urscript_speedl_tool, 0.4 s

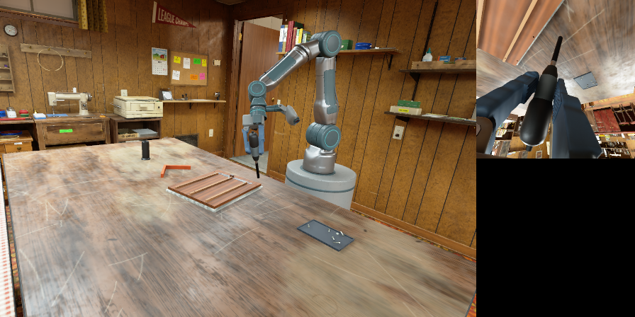R 98 257 990, 7 85 -53, 98 -17 -14, 30. Base. Camera 1213, 2 28 96, 100 -7 0

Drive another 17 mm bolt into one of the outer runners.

speedl(in_tool([-0.123, 0.138, 0.118, -0.15, 0.32, -0.14]), a=5)
rq_move(194)
set_base([0.000, 0.000, 0.000])
